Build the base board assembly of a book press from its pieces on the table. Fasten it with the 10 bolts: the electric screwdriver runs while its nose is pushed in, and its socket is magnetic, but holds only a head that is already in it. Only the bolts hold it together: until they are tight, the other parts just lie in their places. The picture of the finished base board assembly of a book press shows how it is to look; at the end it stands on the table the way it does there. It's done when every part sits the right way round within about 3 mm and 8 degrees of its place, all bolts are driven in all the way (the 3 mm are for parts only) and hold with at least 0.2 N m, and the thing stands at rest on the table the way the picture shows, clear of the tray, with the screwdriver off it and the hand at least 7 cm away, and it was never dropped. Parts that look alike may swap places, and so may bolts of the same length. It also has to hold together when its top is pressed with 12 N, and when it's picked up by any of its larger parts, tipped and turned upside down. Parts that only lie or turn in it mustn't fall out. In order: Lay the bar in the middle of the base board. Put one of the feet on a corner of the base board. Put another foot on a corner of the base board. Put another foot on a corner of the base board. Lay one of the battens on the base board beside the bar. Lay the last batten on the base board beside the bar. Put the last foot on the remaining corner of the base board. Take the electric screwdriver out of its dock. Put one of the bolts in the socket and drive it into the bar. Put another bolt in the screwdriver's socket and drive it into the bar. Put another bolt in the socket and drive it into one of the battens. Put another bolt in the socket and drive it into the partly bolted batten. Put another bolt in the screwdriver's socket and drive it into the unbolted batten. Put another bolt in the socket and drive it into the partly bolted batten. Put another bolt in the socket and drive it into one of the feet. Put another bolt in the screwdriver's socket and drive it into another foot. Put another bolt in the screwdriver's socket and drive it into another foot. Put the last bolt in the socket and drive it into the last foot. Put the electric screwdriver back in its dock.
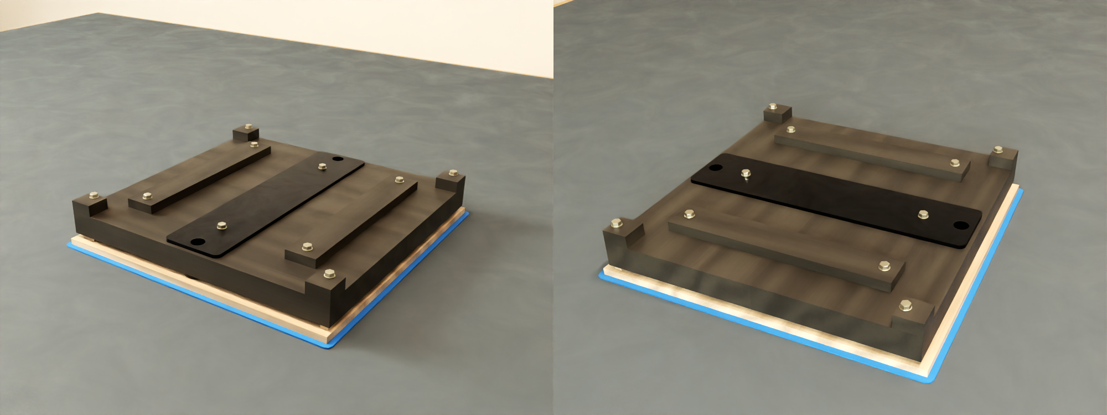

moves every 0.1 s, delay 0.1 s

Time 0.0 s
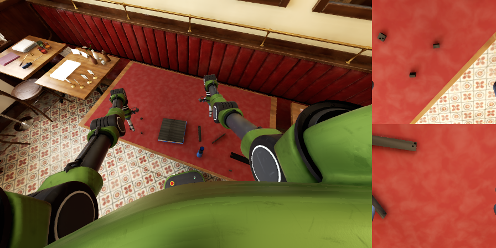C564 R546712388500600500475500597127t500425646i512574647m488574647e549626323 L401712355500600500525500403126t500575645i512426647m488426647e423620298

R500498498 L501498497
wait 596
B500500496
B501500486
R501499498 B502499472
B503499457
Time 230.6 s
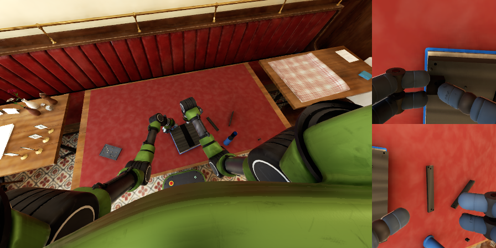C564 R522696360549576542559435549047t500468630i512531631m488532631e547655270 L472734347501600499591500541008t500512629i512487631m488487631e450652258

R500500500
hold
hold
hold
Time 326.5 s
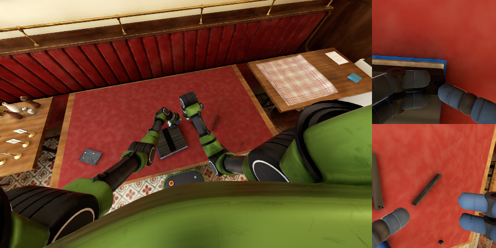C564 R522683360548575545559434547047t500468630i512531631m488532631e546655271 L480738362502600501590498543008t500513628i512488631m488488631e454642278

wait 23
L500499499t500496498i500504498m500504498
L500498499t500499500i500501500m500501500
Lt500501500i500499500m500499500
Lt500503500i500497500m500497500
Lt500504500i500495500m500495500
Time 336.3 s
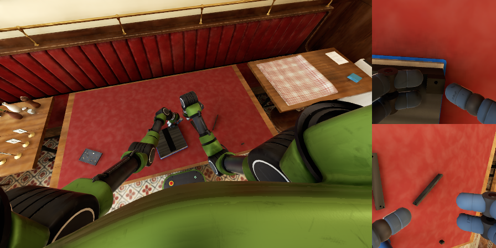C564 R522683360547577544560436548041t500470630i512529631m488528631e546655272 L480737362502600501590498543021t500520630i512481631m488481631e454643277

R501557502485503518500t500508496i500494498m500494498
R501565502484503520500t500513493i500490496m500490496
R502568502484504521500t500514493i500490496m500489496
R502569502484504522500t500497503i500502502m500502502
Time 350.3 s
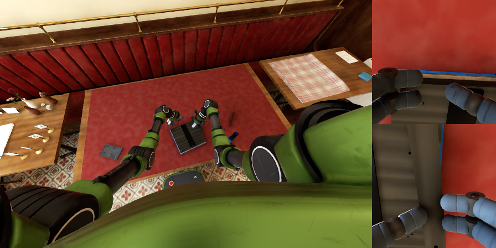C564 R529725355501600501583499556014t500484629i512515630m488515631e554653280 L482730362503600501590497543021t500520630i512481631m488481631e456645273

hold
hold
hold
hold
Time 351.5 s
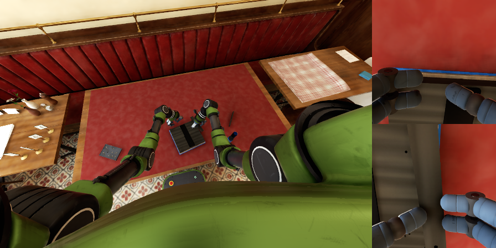C564 R528725354500600501583499556014t500484629i512515630m488515631e552653279 L480730362502600501590498543021t500520630i512481631m488481631e454645273

hold
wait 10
Lt500501500
R499495498502498502500 L499495498502502501500t500505500i500495500m500495500
R497488497506494504500 L499489496505506502500
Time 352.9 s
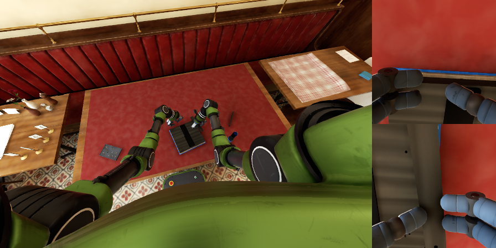C564 R527725354500600501583500556014t500484629i512515630m488515631e552653279 L480730362502600501591498542023t500521630i512480631m488480631e453645272

R493485495512487509500 L498485492512514504500t500504500
R487485493519480514500 L497486486518522507500
R483489490525474518500 L495489482524529509500
R480492489529471519500 L493492480527532510500
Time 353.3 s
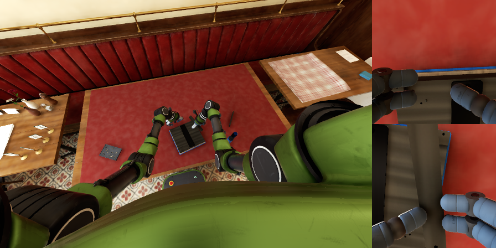C564 R524721353486598515572499570014t500484629i512515630m488515631e554655271 L480726359498599516597498524031t500525630i512476631m488476631e453650262

R479494489531470519500 L492494479529533510500
R478496490532471519500 L491496479529533511500
R478497490533471519500 L491497479530533511500
R478498490533471518500 L492497480530533511500
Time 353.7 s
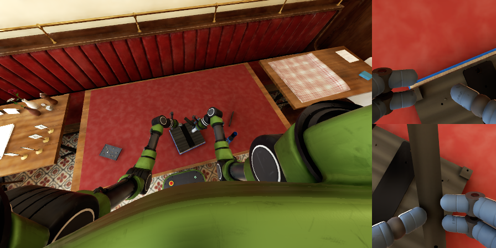C564 R517720351458583537548486586014t500484629i512515630m488515631e555656260 L477724354498589546599508490031t500525630i512476631m488476631e450655246

R478497490534471517500 L492497479531533511500
R477498489535472516500 L492497479531533511500
R477498490536472516500 L491498479531532512500
R477498490537473515500 L490498480532532512500
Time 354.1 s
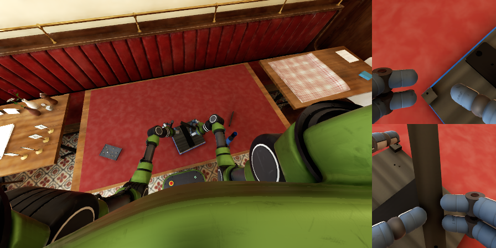C564 R510719349435561545529464589014t500484629i512515630m488515630e555656256 L475723349507572569591524465031t500525630i512476631m488476631e449656235

R477498491537473514500 L490499481532532512500
R476498491538474513500 L490499481532532512500
R476499491539474511500 L491499481532531512500
R475499491539474510500 L491499480532530513500
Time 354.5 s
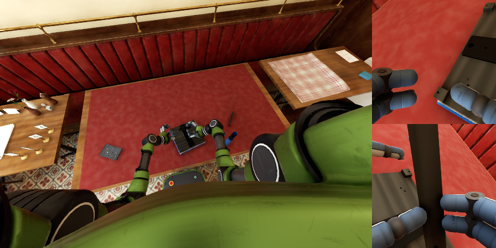C564 R503718346415532542513435575014t500484629i512515630m488515630e555656255 L472722344525548584571550450031t500525630i512476631m488476631e448656226

R475499491540475509500m500493497 L490498481533530513500
R475498492540475508500 L490499481533530513500
R475498492541476507500 L490499482534530513500
R475498492541476506500 L491499482534529514500
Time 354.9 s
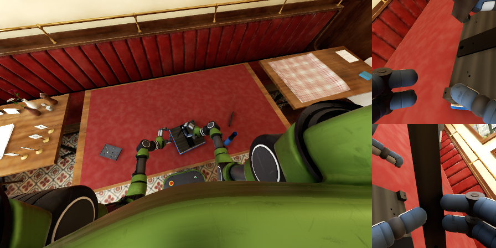C564 R494717343403505523505408539014t500484629i512515630m488515631e555656262 L469721338550521584543578455031t500525630i512476631m488476631e449656224

R475498493541477505500 L491498482534529514500
R474497493541477504500 L491498482534528515500
R474496493541478502500 L491498483534528515500
R474496492542478501500 L492498483534527515500
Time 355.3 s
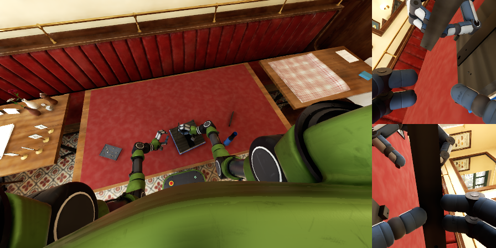C564 R487716341400495501505400503014t500484629i512515630m488515631e554656267 L467721333569504572522594474031t500525630i512476631m488476631e449656227

R476497493538480500500 L493497483534527516500
R480497494532484500500 L494497483535526516500
R486498496523489499500 L498497485535526517500
R492498497 L503497488534525517500
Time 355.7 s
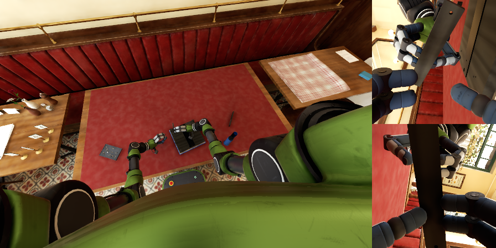C564 R480715338402497479510406466014t500484629i512515630m488515631e552655272 L466720328587496549502600506031t500525630i512476631m488476631e447656233

L509497493530522515500
R499499499 L514498497523517512500
L514499500515511507500
L510499501
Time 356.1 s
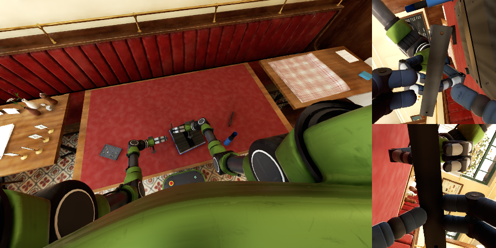C564 R478715338403500475511409459014t500484629i512515630m488515631e552655272 L469719325596498528491593537031t500525630i512476631m488476631e445656237

hold
hold
hold
hold
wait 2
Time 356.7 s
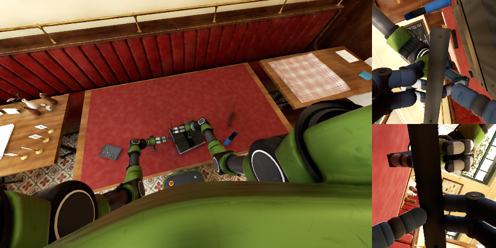C564 R478715338403500475510409459014t500484629i512515630m488515631e552655272 L470719325597499525490591541031t500525630i512476631m488476631e445656237

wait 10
L504500500500500501500
L512500503
L519501505500501501500
L522501505
L521500505
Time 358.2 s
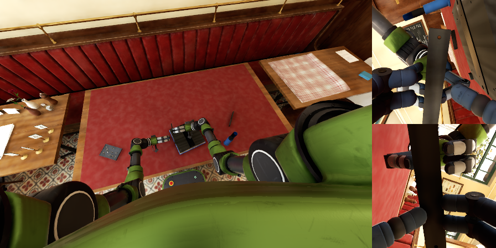C564 R478715338403500475510409459014t500484629i512515630m488515631e552655272 L474719327597500524490591541031t500525630i512476631m488476631e445656237

L516500503
L512500502
L509500501
L507500500
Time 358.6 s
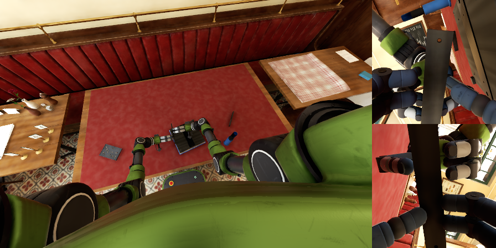C564 R478715338403500475510409459014t500484629i512515630m488515631e551655272 L479720328597500524490591541031t500525630i512476631m488476631e446656238

hold
hold
hold
Lt500495500i500505500m500505500
hold
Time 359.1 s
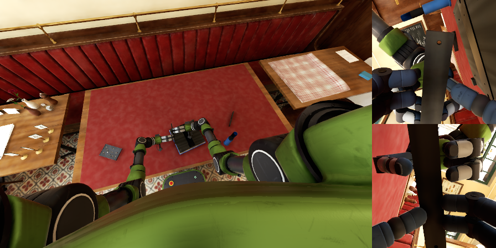C564 R478715338403500475510409459014t500484629i512515630m488515631e552655272 L480720328597500524490591541031t500525630i512476631m488476631e446656238

Lt500495500i500505500m500505500
Lt500495500i500505500m500505500
Lt500495500i500505500m500505500
Lt500495500i500505500m500505500
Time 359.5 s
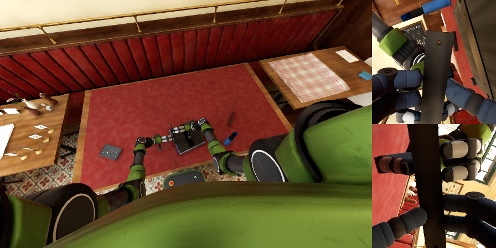C564 R478715338403500475510409459014t500484629i512515630m488515631e552655272 L480720328597500524490591541020t500519630i512482631m488482631e446656238

Lt500499500i500501500m500501500
Lt500497498i500503498m500503498
hold
Lt500495498i500504498m500505498
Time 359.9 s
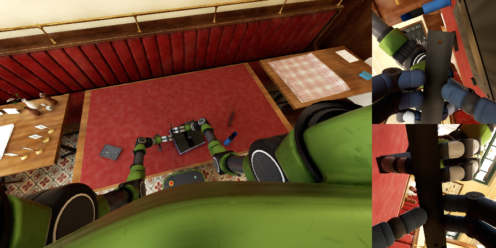C564 R478715338403500475510409459013t500484629i512514630m488515631e552655272 L480720328597500524490591541014t500516629i512484631m488484631e446656238

Lt500495498i500505498
Lm500505498
Lt500494497
Li500506497m500506497
Lt500493496
Li500507497m500507497
Lt500492495
Li500508496m500508496
Lt500491495
Lm500509496
Lt500490494i500509496
Rt500508496i500494497m500494497 Li500509495m500509495
Rt500503498i500498499m500497499
Rt500499500i500501500m500501500
Rt500498500i500502500m500502500
Rt500496500i500504500m500504500 Lt500489494
Rt500495500i500505500m500505500
Rt500492500i500508500m500508500
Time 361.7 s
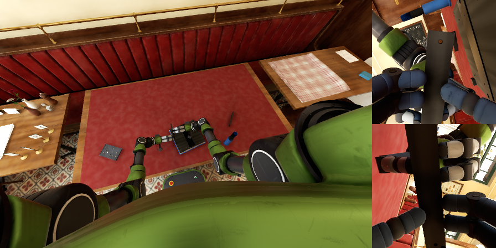C564 R478715338403500475510409459017t500483629i512516630m488516631e552655272 L480720328597500524490591541013t500515629i512485631m488485631e446656238

Rt500494501
hold
hold
R501499499 Li500509496
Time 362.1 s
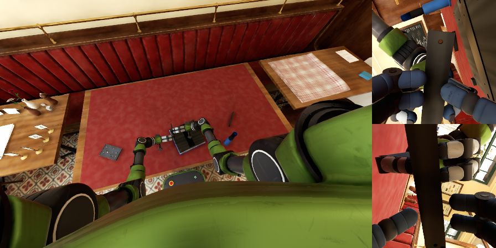C564 R478715338403500475510409459032t500475629i512524630m488524631e552655272 L480720328597500524490591541013t500515629i512485631m488485631e446656238

R506499500 Lt500489493
R512499501 Lm500509496
R521499504
R527499505
R529499506
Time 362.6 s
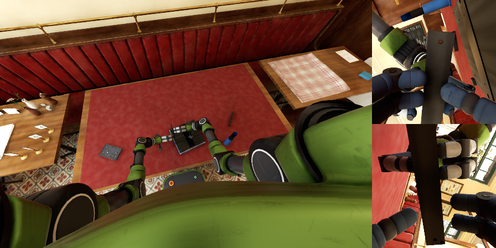C564 R482715339403500475510409459032t500475630i512524630m488524631e552655272 L480720328597500524490591541013t500515629i512485631m488485631e446656238

R527499505
R519499504
R511499502
hold
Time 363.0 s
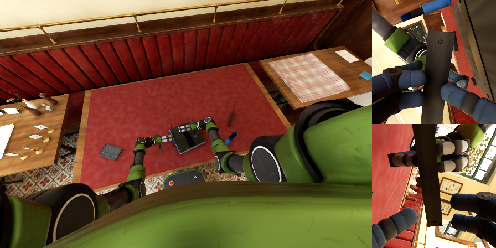C564 R489715340403500476510409459032t500475630i512524630m488524631e553655273 L480720328597500524490591541013t500515629i512485631m488485631e446656238

hold
hold
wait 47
R504493501500498497500 L502498499497499504500
R508484504500496493500 L505495499493497510500
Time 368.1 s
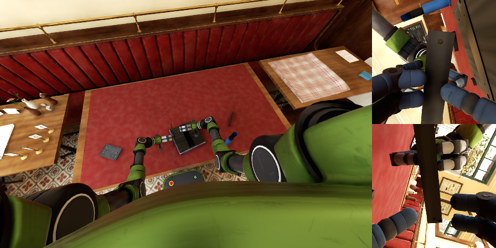C564 R490715341403500475510409459032t500475630i512524630m488524631e554655273 L480720328597500524490591541013t500515629i512485631m488485631e446656238

R520476511500492485500 L509497498488494519500
R533472518499487477500 L513500498484490526500
R544472525499484470500 L516504497481488532500
R549474529498482466500 L517506499480486535500
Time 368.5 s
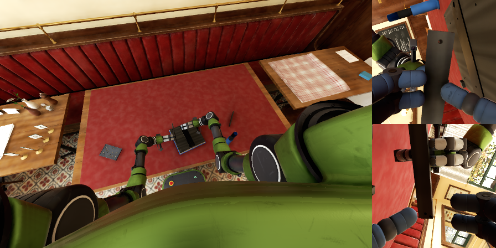C564 R495709343406511469502409460032t500475630i512524630m488524631e554655273 L483720328595517527475592530013t500515629i512485631m488485631e448656231

R552476531498482464500 L517507500479486537500
R552477532498481463500 L516508501479485538500
R552477531498481463500 L516509501479485538500t500491495i500503499m500513493
R550477530499481464500 L516510501479485538500t500493497m500515492
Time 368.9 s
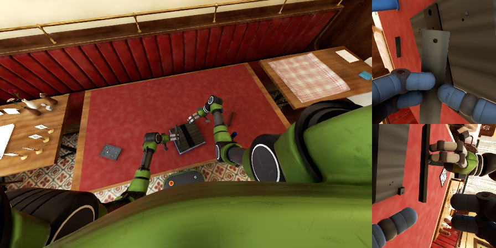C564 R510703352423542453477412459032t500475630i512524630m488524631e554651286 L488723327577557529440580504007t500512627i512493627m488482633e448656227

R545479526499483468500 L516511502479485538500
R537483521499485473500 L516512501479485538500m500516491
R525488513499490481500 L516512501478486538500t500492496i500501500
R514493507 L516512501478486537500
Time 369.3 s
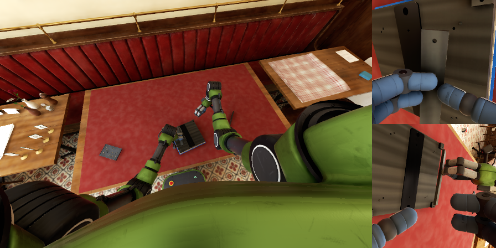C564 R525697361451564441456424453032t500475630i512524630m488524631e552646299 L492728327544587522416548477007t500512628i512494627m488482633e453656240

L513512501481488532500
L509512500485491526500t500494498i500502500m500506498
L504509499490494517500t500496499i500503500m500502501
R499499498 L497496498504502494500t500496499m500502501
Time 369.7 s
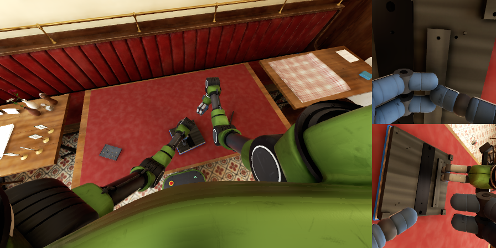C564 R529696362460568438451428451032t500475630i512524630m488524631e550644302 L495733327508600505410510458000t500505624i512495627m488496626e466649260

Lt500496499i500504499m500504500
Lt500496498
Lt500495498i500504499m500504499
Li500504499m500504499
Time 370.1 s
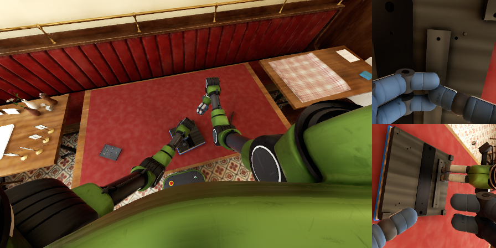C564 R529696362461568438451428451032t500475630i512524630m488524631e550644302 L495732327512599507410514459000t500503625i512496628m488496628e464650257

Li500505498m500504498
Lt500495497m500505498
Lt500494497
L499499499i500505498
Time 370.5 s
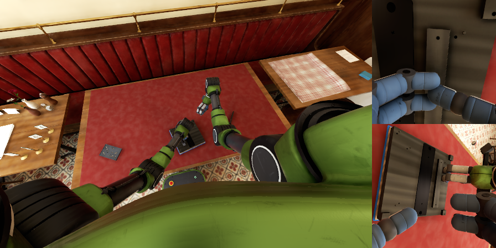C564 R529696362461568438451428451032t500475630i512524630m488524631e550644302 L495732327514599508410516460000t500503626i512497628m488497628e463651256

Lm500505498
hold
Li500506497m500506497
Lt500494496
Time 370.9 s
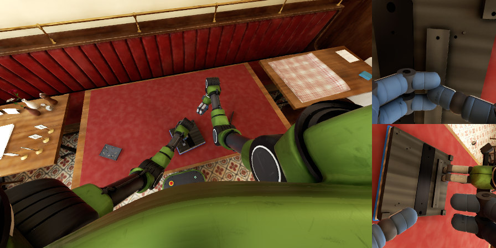C564 R529696363461568438451428451032t500475630i512524630m488524631e551644302 L495732328514599508410516460000t500503626i512497629m488497629e464651257

hold
hold
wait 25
R499496499 L500499499499500501500
R499490499 L501497498497498505500
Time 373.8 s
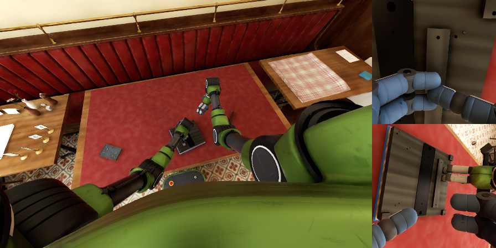C564 R529696362461568438451428451032t500475630i512524630m488524631e550644302 L495732328514599508410516460000t500503626i512497629m488497629e464651257

R499489498 L502498499495497508500
R500496498501500500500 L502504499494497510500
R501504498 L502508499494497509500
R501507498
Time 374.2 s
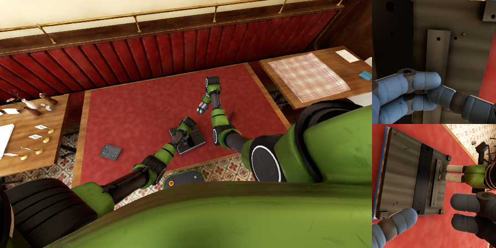C564 R529694362461569439451428451032t500475630i512524630m488524631e551644302 L495732328506600503410507457000t500503626i512497629m488497629e467649261

hold
hold
hold
hold
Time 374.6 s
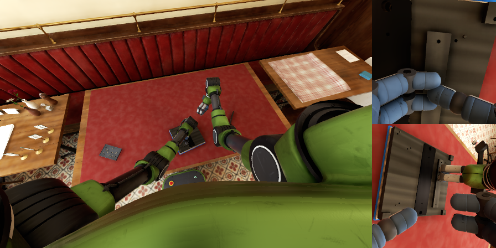C564 R529696362461569439451428451032t500475630i512524630m488524631e551644301 L495734327502600501410502456000t500503626i512497629m488497629e469646265

R499499499
hold
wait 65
L499498499t500498498i500502498m500502499
L499497499t500509502i500491501m500491501
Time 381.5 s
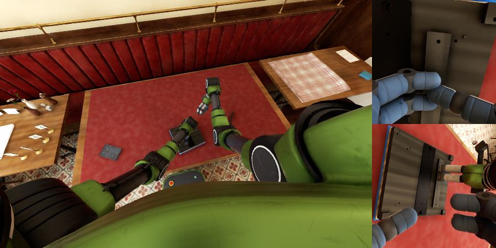C564 R529696362461569439451428451032t500475630i512524630m488524631e551644301 L495734327502600501410502456000t500503626i512497629m488497629e470646265

L499496499t500518503i500485501m500485501
L499495499t500518503i500480502m500480502
Lt500515501
L499497499t500508501
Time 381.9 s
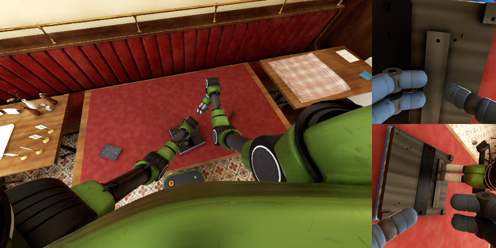C564 R529696362461569439451428451032t500475630i512524630m488524631e551644301 L495733327502600501410502456024t500521629i512480631m488480631e469647264

Lt500504500
hold
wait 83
L499501500
L499505503500500501500
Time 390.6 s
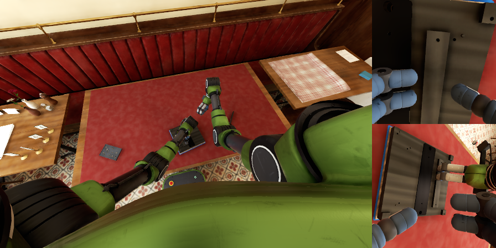C564 R529696362461569439451428451032t500475630i512524630m488524631e551644301 L495733327502600501410502456032t500525629i512476631m488476631e469647264

L499510505
L499512505
L499513502
L499510500
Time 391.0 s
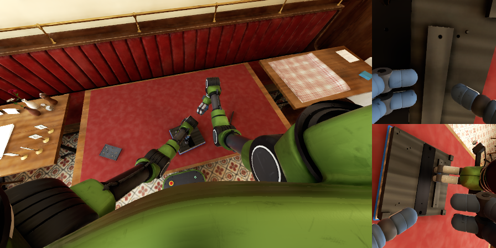C564 R529696362461569439451428451032t500475630i512524630m488524631e551644301 L495736329501600500410501456032t500525629i512476631m488476631e471645267

L499507499
L499504498500500500500
hold
hold
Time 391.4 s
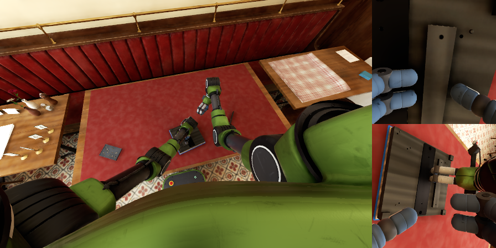C564 R529696362461569439451428451032t500475630i512524630m488524631e551644301 L495738329501600500410501456032t500525629i512476631m488476631e472644269

Lt500495500i500505500m500505500
hold
Lt500495500i500505500m500505500
Lt500495500i500505500m500505500
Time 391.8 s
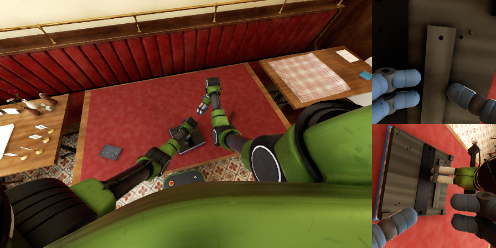C564 R529696362461569439451428451032t500475630i512524630m488524631e551644301 L495738329501600500410501456023t500520629i512480631m488480631e472644269

Lt500495500i500505500m500505500
Lt500495500i500505500m500505500
Lt500499499i500501499m500501499
Lt500497498i500503498m500503498
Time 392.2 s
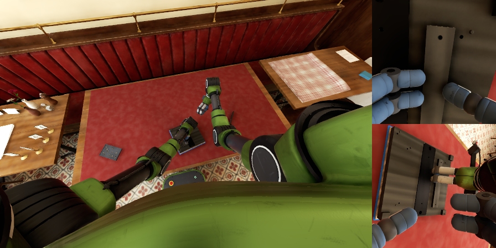C564 R529696362461569439451428451032t500475630i512524630m488524631e551644301 L495738329501600500410501456016t500517630i512483631m488483632e472644269

L499500499
Lt500496499i500503499m500504499
Li500503499m500503499
Lt500497499m500503499
L499500499i500504499m500504499
Lt500496498i500504498m500504498
L499499499i500505498m500505498
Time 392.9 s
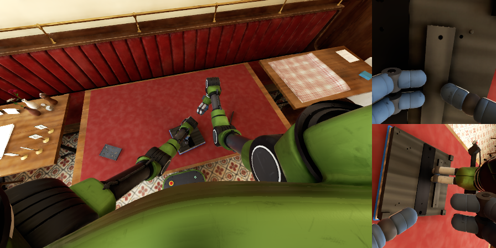C564 R529696362461569439451428451032t500475630i512524630m488524631e551644301 L495738329501600500410501456014t500515628i512484631m488484631e472644269

L499497499t500495498
L499494499i500506497m500506497
L499490499t500494497
L499489499t500493496i500506497m500506497
